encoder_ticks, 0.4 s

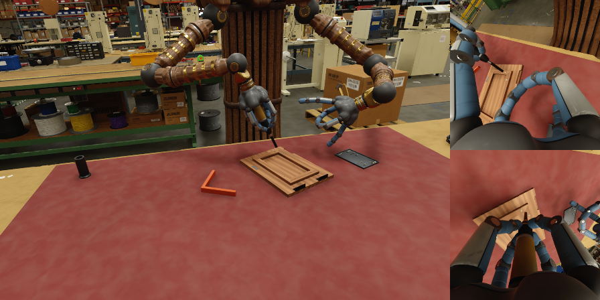R joints 64 61 -98 126 68 -78 17, 545 -118 154, 8 40 -91, 70 63 34, 25, tips 0 -22 178, 24 -2 178, 3 22 178, -20 3 178. L joints 57 54 -92 92 112 -88 11, 540 113 134, -47 -70 -54, -87 47 16, 0, tips 0 7 162, 123 0 174, 0 -7 162, -123 0 173. Torso joints 360. Base. Camera 1594 -454 589, -89 13 -44, 17 98 -5
2773,2741,936,3479,2827,1161,2238,25,0,-22,178,24,-2,178,3,22,178,-20,3,178,2696,2667,1003,3091,3320,1044,2173,0,0,7,162,123,0,174,0,-7,162,-123,0,173,360,0,0,2048

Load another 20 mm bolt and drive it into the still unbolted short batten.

2843,2713,957,3540,2866,1186,2264,10,0,5,161,-14,-3,151,3,-15,152,17,2,151,2557,2706,1018,2944,3386,908,2118,0,0,6,161,123,0,174,0,-4,159,-123,0,174,361,0,0,2048
